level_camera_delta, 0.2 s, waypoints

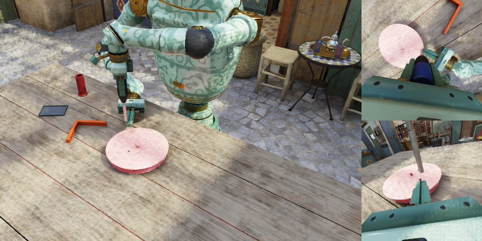R -199 773 1019, 0 19 -98, -100 0 0, 2. L -207 604 1002, -1 100 0, -15 0 99, 37. Base. Camera 836, 1 60 80, 100 -1 0

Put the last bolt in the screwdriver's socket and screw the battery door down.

R500500500500500500498 L504504504500500500463
